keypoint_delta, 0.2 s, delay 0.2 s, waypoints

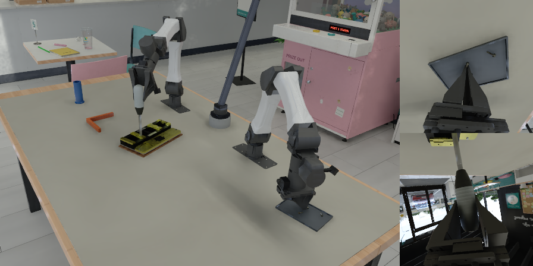R -219 520 1306, -23 49 -84, 96 -1 -26, 37. L 351 708 900, 0 100 0, 22 0 -98, 2. Camera 723, 1 45 89, 100 -3 0

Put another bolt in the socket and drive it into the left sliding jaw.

R500500500509502497491502503 L500500500499500505501500496
